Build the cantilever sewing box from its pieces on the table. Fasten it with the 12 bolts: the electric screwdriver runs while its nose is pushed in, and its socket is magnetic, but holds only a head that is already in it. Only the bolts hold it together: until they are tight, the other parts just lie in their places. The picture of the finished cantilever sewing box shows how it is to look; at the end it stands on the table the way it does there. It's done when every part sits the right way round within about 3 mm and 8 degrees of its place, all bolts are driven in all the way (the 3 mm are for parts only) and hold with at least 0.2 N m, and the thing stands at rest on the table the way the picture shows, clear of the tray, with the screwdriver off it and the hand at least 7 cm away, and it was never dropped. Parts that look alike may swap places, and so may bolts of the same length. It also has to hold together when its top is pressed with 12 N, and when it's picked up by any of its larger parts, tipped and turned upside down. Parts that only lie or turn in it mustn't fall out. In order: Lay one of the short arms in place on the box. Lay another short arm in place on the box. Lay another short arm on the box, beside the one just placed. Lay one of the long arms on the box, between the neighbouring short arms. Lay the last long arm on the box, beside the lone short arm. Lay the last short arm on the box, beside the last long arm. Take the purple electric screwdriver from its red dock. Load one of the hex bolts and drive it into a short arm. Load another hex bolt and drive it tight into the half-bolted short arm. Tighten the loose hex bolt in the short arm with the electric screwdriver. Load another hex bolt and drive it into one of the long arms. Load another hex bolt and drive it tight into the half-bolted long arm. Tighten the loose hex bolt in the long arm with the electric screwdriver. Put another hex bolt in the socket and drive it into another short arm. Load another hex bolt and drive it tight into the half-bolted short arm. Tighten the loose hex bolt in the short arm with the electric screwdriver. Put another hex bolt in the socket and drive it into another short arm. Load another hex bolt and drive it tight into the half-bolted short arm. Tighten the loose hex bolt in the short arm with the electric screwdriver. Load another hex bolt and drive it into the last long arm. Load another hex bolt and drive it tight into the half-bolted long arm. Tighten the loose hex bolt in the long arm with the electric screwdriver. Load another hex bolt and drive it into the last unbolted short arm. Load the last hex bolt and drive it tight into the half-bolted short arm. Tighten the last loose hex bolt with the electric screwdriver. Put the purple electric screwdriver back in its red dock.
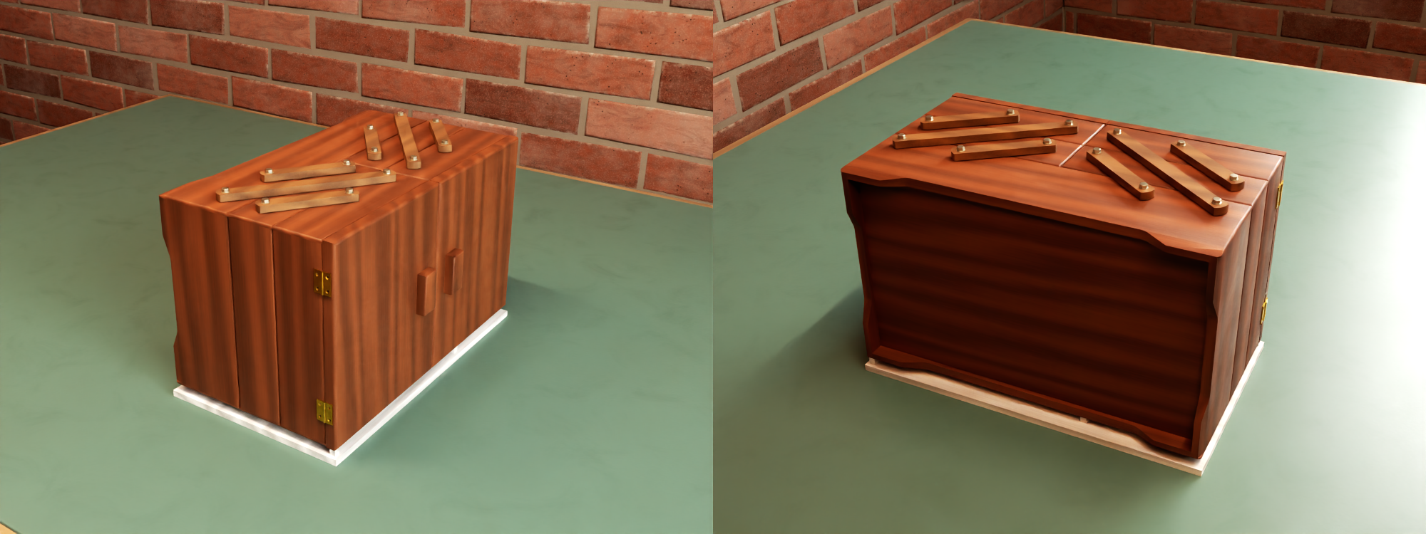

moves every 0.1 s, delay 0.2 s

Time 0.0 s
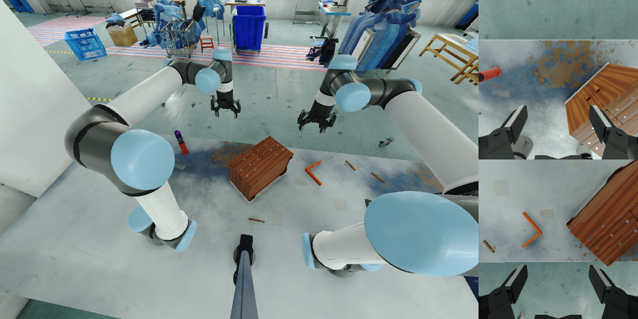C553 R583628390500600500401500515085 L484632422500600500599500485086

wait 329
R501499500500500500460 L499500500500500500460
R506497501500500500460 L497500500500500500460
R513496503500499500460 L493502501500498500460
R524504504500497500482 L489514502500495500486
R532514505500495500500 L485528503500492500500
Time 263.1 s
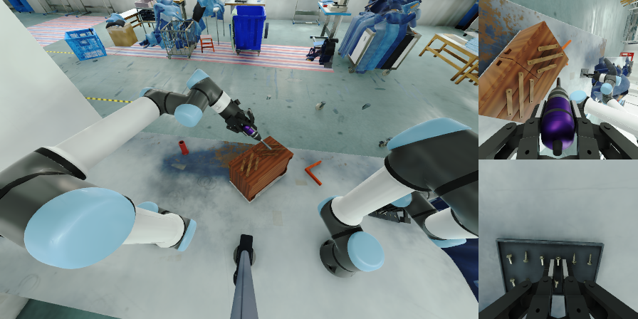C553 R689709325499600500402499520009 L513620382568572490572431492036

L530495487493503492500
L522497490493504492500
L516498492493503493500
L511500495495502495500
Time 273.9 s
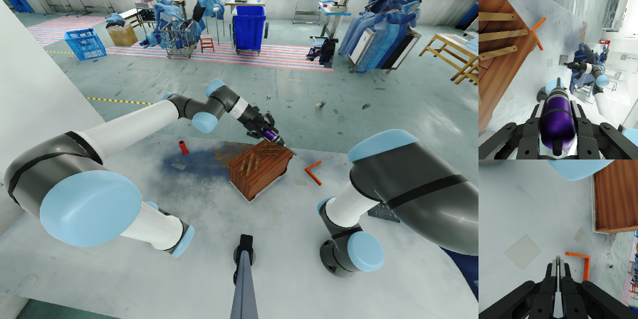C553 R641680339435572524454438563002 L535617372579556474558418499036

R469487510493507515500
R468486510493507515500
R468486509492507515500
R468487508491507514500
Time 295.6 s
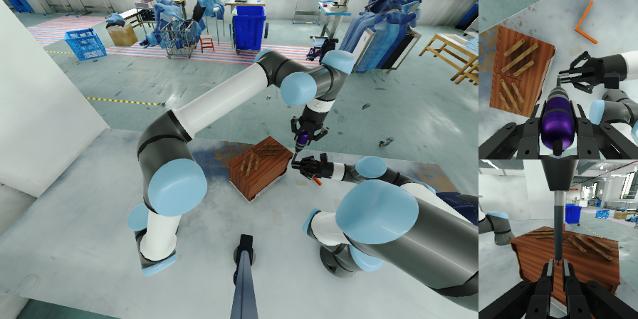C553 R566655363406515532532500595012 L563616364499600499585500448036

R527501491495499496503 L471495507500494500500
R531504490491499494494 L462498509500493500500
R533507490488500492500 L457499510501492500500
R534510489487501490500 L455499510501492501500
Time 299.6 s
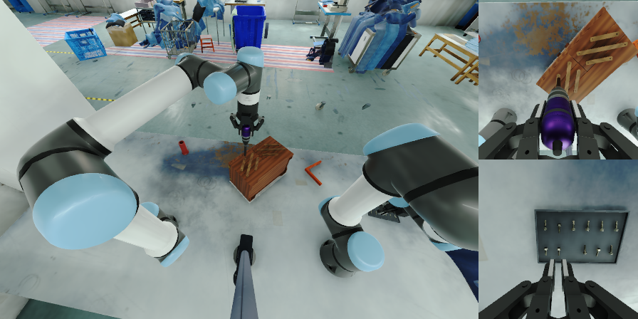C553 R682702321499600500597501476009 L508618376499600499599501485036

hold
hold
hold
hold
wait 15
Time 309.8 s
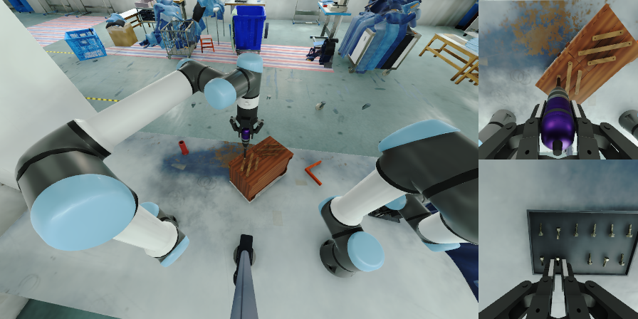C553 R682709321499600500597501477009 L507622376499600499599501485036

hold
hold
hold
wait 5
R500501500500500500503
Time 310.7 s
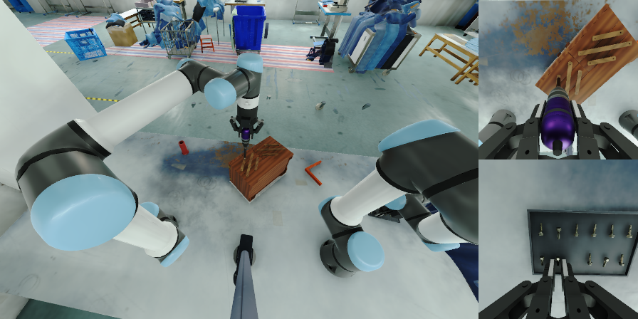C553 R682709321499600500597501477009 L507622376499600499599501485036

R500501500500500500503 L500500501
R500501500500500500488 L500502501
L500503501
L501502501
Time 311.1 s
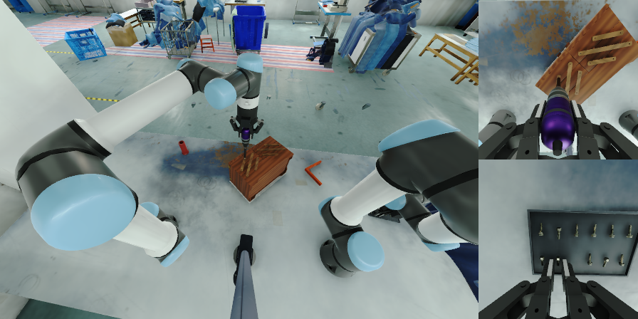C553 R682709321499600500597501477005 L507622376499600499599501485036

L500501500
L500501499
hold
R500500500 L500500500
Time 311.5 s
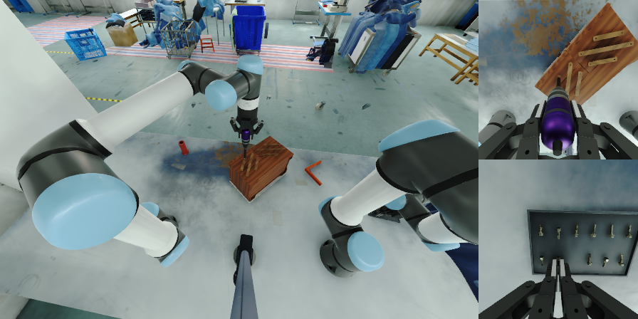C553 R682709321499600500597501477002 L507623376499600499599501485036

R500495500
R500489500
R500485500
R500486500
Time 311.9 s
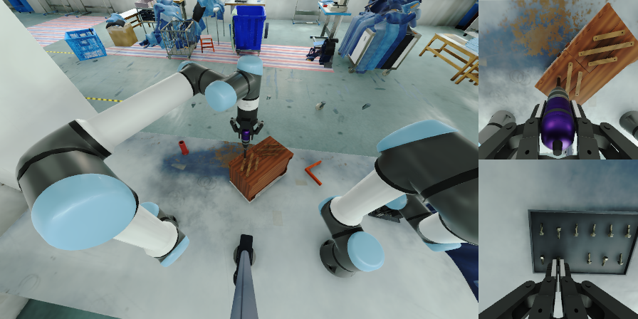C553 R682707321499600500597501477002 L507623376499600499599501485036

R500491500
R500497500
hold
hold
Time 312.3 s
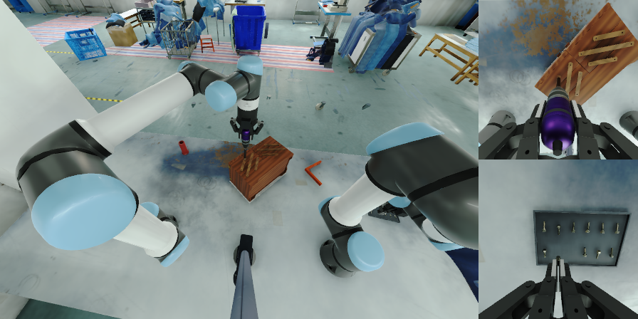C553 R682703321499600500597501477002 L507623376499600499599501485036

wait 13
L501499500
hold
L500500500
hold
L500500500
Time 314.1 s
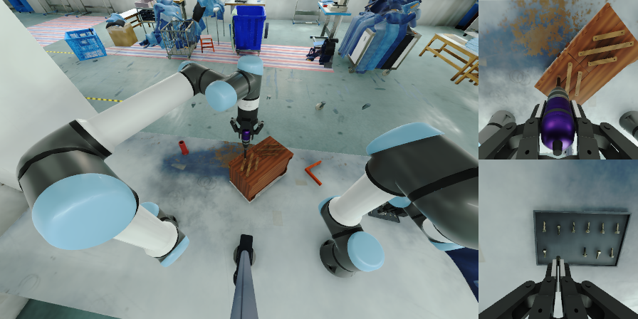C553 R682703321499600500597501477002 L508623376499600499599501485036

hold
hold
hold
hold
hold
hold
hold
hold
hold
hold
hold
L500500500
hold
L500500500
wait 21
L500499500
L499498500
L498497499
L498497500
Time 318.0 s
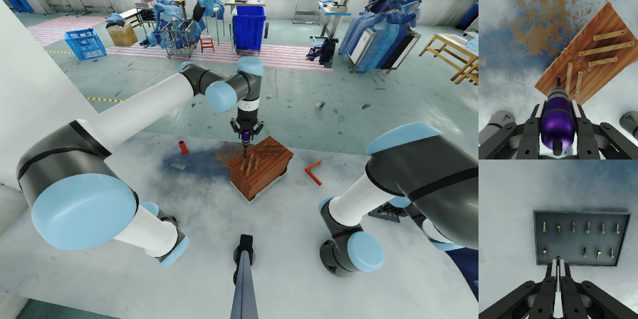C553 R682703321499600500597501477002 L508624376499600499599501485036

hold
L499500500
L499501500
L500501500
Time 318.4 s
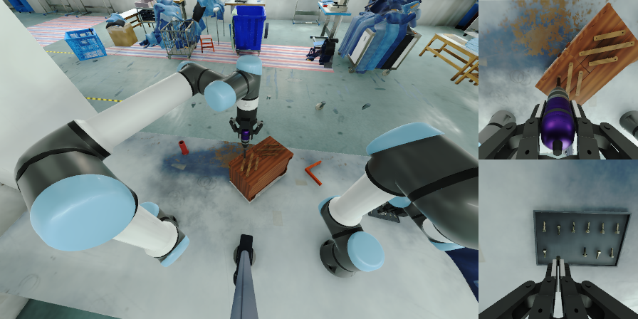C553 R682703321499600500597501477002 L507623376499600499599501485036

L500501500
hold
hold
hold
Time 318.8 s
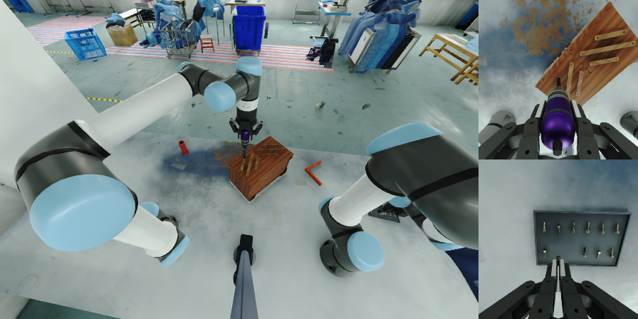C553 R682703321499600500597501477002 L507624376499600499599501485036

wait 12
L500499500
L500498500
hold
L501499500
L501500500
hold
L500500501
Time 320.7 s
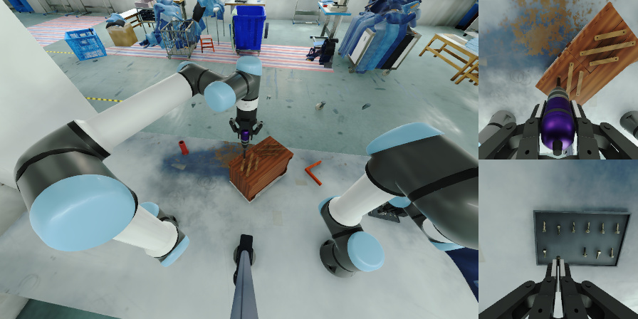C553 R682703321499600500597501477002 L507624376499600499599501485036

hold
L500500500
hold
hold
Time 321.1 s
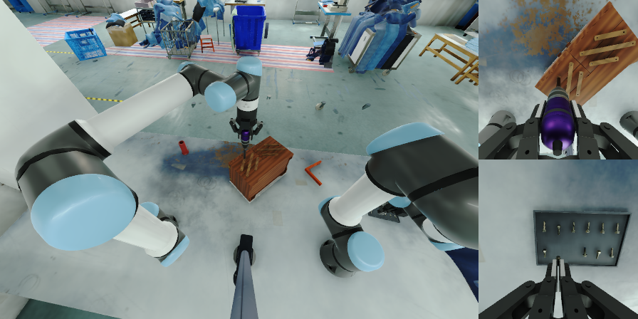C553 R682703321499600500597501477002 L507624376499600499599501485036

hold
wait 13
R499498500
R496493501502496502500 L500502500
R492489502504492504500 L500504500
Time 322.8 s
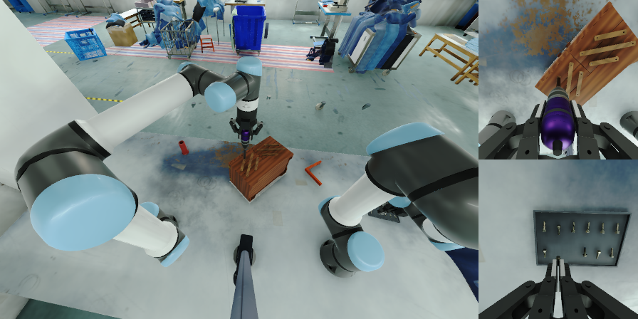C553 R682703321499600500597501477002 L507624376499600499599501485036

R486486504505489507500 L500505500
R480486507505488508500 L500505501
R475486510506487508500 L500505501
R472486511507486509500 L499505501
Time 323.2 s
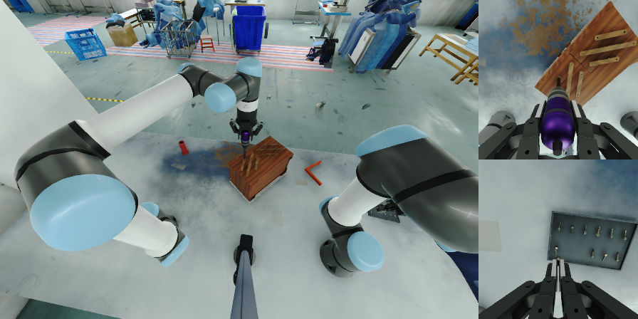C553 R677698322492600505599508490002 L507625376499600499599501485036

R469485512507487509500
R468485512507487509500
R468484513507487509500
R469484512507487509500
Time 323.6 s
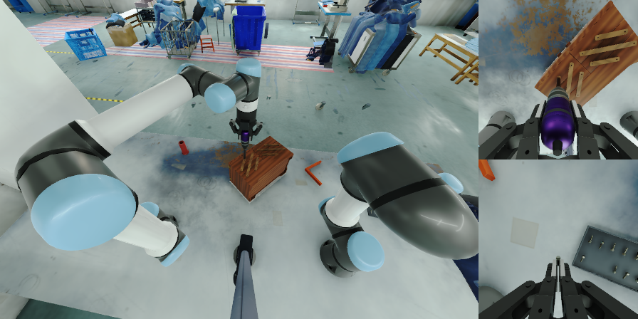C553 R665692327479597512598519511002 L507625377499600499599500485036

R468485512508487509500
R467487512508488510500
R466487513509488510500
R467486513509488509500
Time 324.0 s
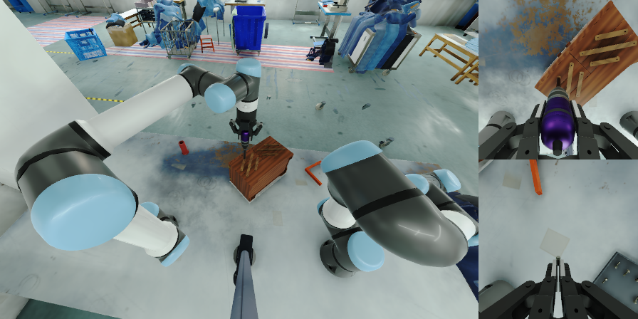C553 R651685332466592517591528531002 L507625377499600499599500485036

R467486513509488509500 L500503500
R467486513509489510500
R467486513510489510500
R467486513510489510500
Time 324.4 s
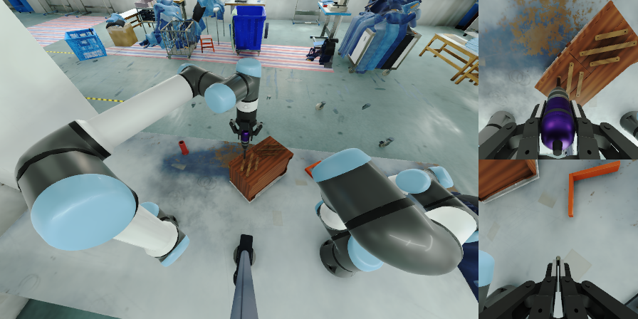C553 R637679338451585521580533551002 L507625376499600499599501485036

R468486511510489510500 L500500500
R468486510511490510500 L500498500
R469486510511491510500
R469486510511491510500
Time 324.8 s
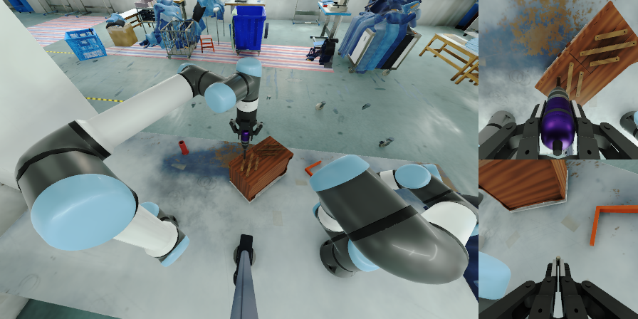C553 R622673343437574524565534567002 L507625376499600499599501485036

R467486511511491510500
R467486512512492510500
R468486513512492510500
R468487512512493510500
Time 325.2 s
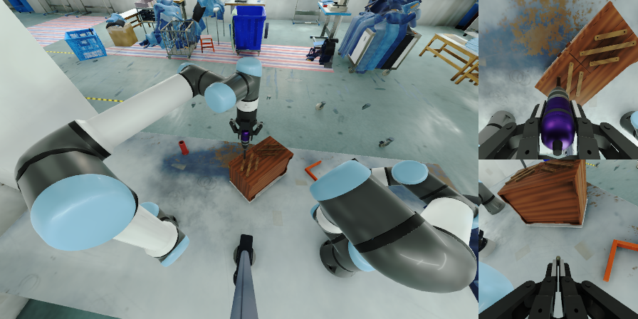C553 R608667348425561525551530581002 L507625376499600499599501485036

R467488512513494510500
R466488512513495511500
R467488512513495511500
R468489513513496511500
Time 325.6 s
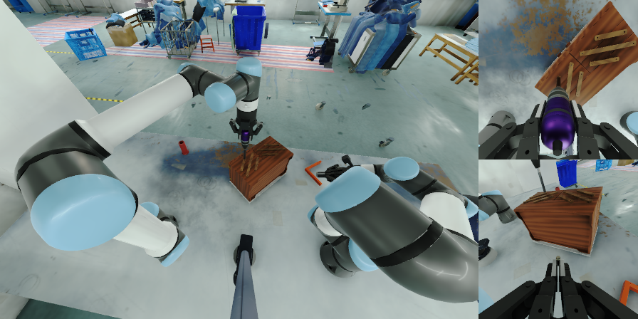C553 R594661353415545527539520590002 L507625376499600499599501485036

R471491512513498511500
R472491511514499511500
R473493509512500509500
R475496507508501506500
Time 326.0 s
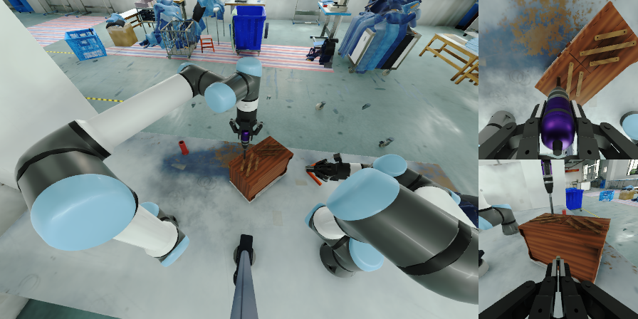C553 R581657358408526529532508594002 L507625376499600499599501485036

R478499505505501503500
R481501504
R486501504500500501500
R490500503
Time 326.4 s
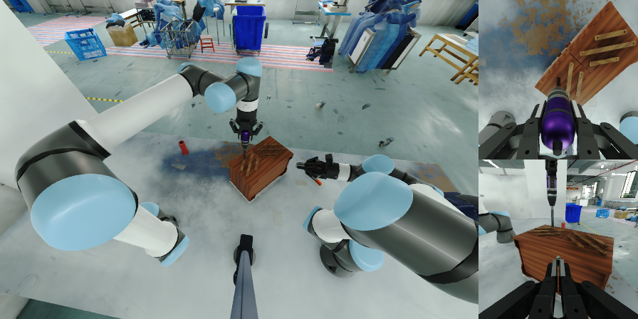C553 R570655361406516531532500595002 L507625376499600499599501485036

hold
hold
hold
hold
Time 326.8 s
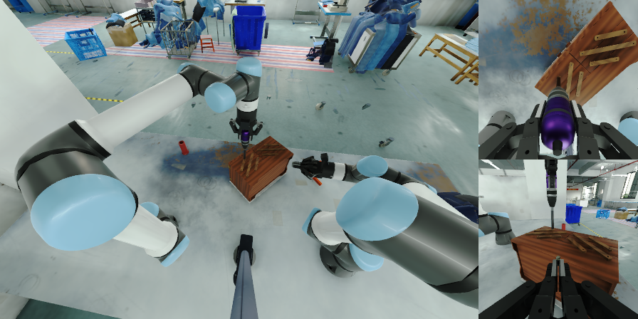C553 R567655362406515531532501595002 L507625376499600499599501485036

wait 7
L500500501
L500497501
L500495500
L500494500
hold
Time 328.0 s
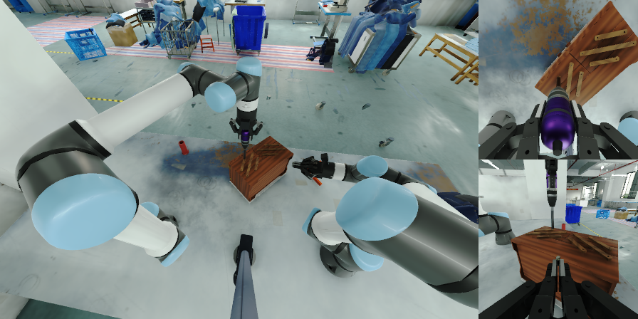C553 R567655362406515531532501595002 L507625377499600499599501485036

hold
hold
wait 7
L501493499
L502485498
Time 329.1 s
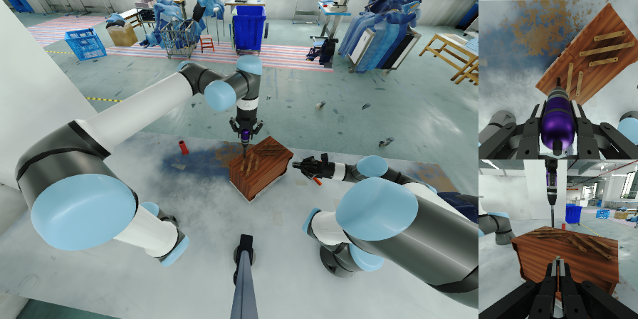C553 R567655362406515531532501595002 L507623377499600499599501485036

L512481497
L524482497
L534486495
L540488493
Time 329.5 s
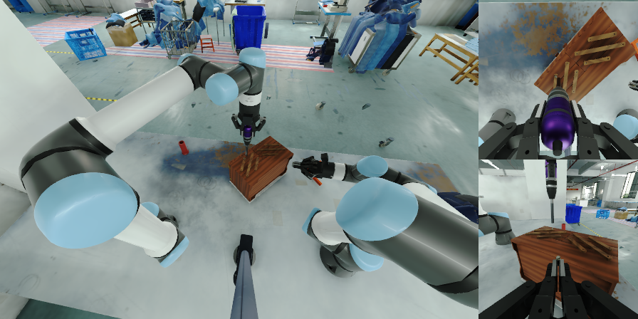C553 R567655362406515531532501595002 L510617376499600500599501485036

L542491493
L542494493
L542496493
L541498494
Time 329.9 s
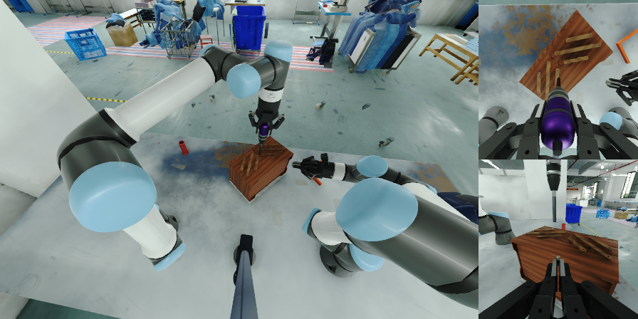C553 R567655362406516531532501595002 L528613373498600500599501485036

L543499493
L544500492
L539500493
L535501494
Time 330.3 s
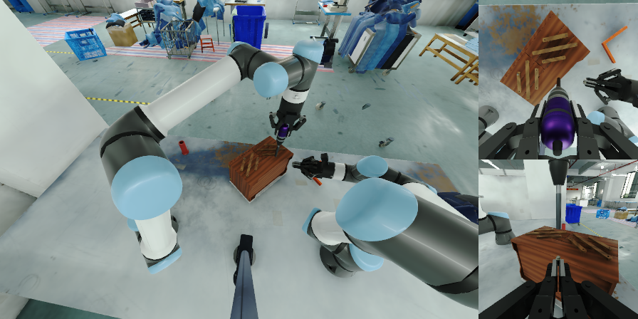C553 R567655362406516531532501595002 L546612370498600499599502485036

L529501494
L522500495
L514499497
L509500497
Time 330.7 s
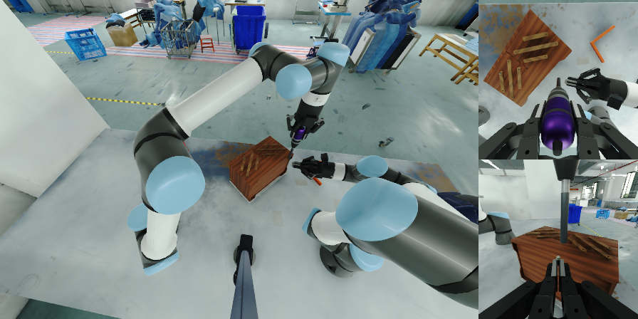C553 R567655362406515531532501595002 L560613367499600500599501485036

L505499498
hold
hold
hold
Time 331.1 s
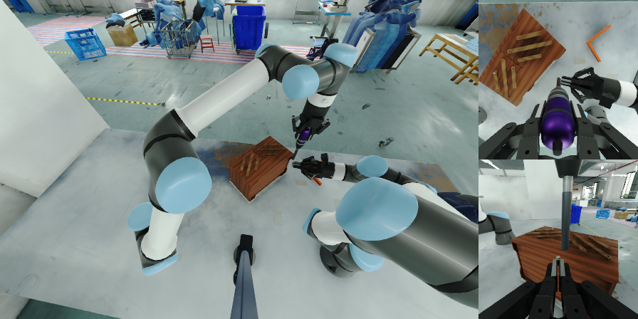C553 R567655362406515531532501595002 L564613366499600499599501485036

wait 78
L500500499
L501500495500503500500
L502501492500507500500
L501503493500508500500
L501504496500506500500
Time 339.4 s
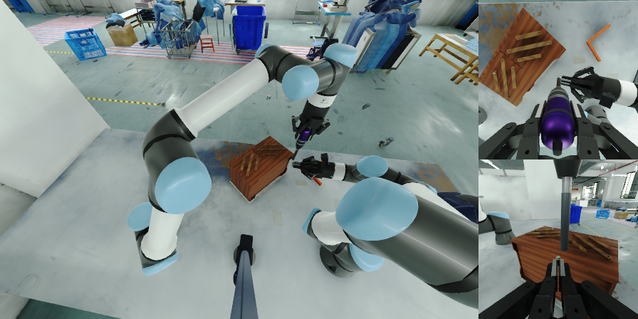C553 R567655362406515531532501595002 L564613365499600499599501483036

L500501498500503500500
hold
L500499500
hold
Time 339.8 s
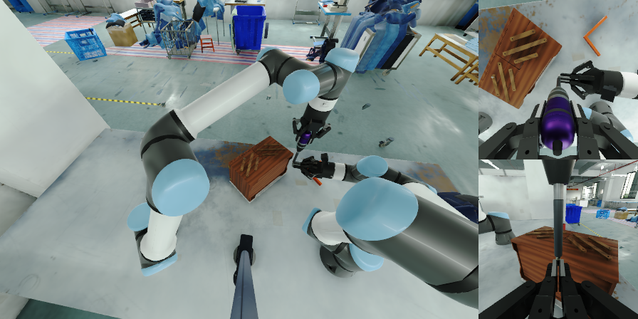C553 R567655362406515531532501595002 L564614363499600499597501474036

hold
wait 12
L500500500
L500501500
L500501500
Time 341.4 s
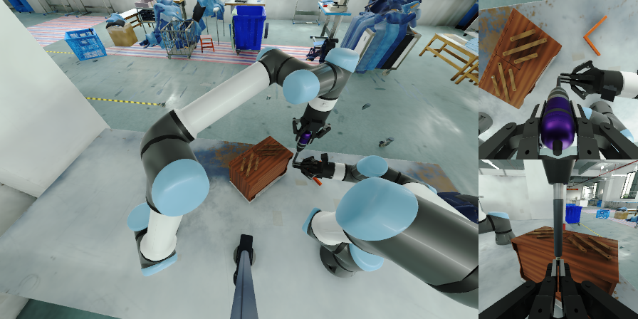C553 R567655362406515531532501595002 L564614363499600499597501474036

L500501500
L500501500
L500502500
hold
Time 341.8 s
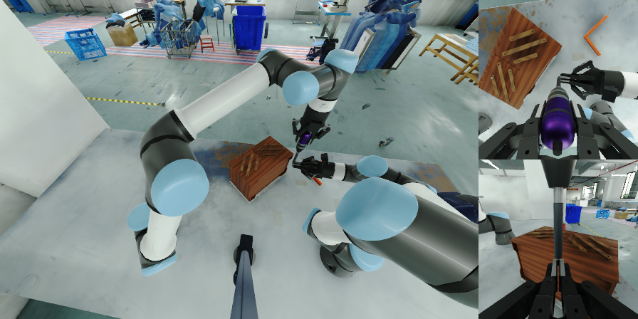C553 R567655362406515531532501595002 L564615363499600499597501474036

L500501501
hold
hold
hold
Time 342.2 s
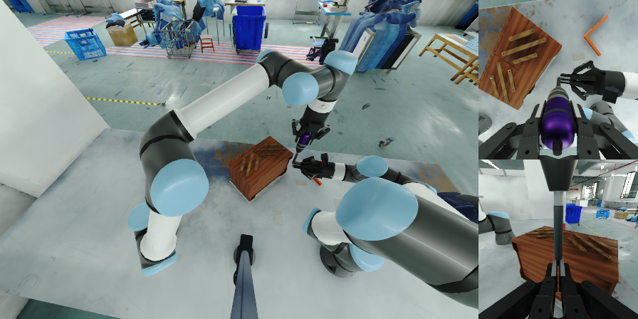C553 R567656362406516531532501595002 L564616363499600499597501474036

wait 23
R500500500500500500514
R500500500500500500506
hold
hold
hold
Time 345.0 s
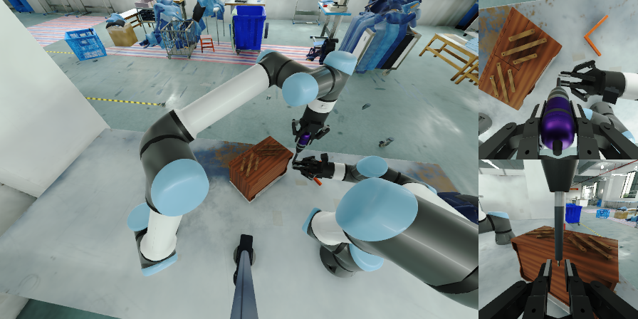C553 R567656362406516531532501595017 L564616363499600499597501474036

hold
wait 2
R503499499 L498497500
R510498496 L493494501
R518498493499500499503 L485492502500499500500
